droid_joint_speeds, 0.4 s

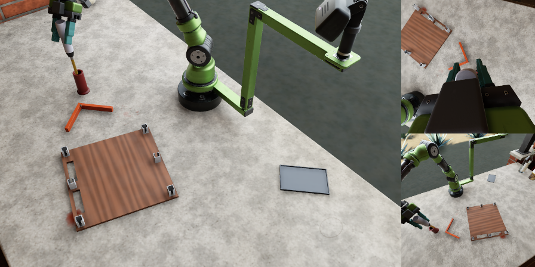R joints 46 19 -9 88 14 91 -122, 366 -275 264, 50 32 -81, 51 -86 -2, 39. Camera 659 857 970, -41 -54 -74, -79 61 0

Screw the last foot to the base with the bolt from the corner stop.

[-0.30, -0.10, 0.08, 0.45, 0.29, -0.68, 0.31, 0.69]
